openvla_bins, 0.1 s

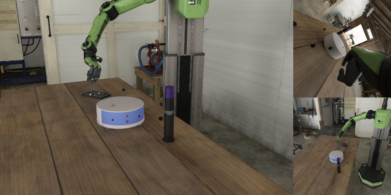R -280 -73 1454, -23 96 -16, 62 1 -79, 4, tips 18 33 106, 18 61 108, 6 44 74, -10 41 66. Base. Camera 508, -1 -95 -31

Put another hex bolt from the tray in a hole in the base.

126 131 137 132 133 127 10 128 128 128 128 128 128 128 128 128 128 128 128 128 128 128
